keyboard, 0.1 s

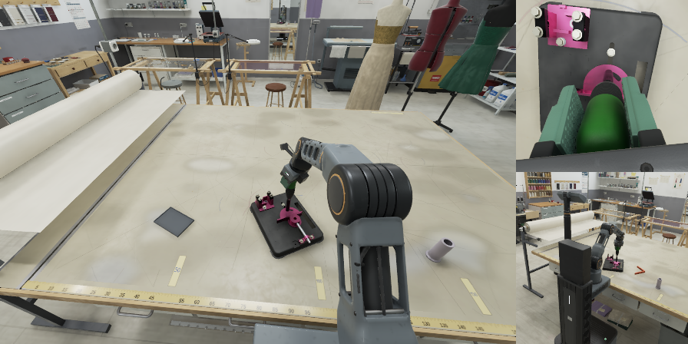R 121 544 593, -20 94 26, 78 0 62, 36. Base. Camera 1502, 0 64 77, 100 0 0

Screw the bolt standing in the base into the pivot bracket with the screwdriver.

> r13 w1 x9
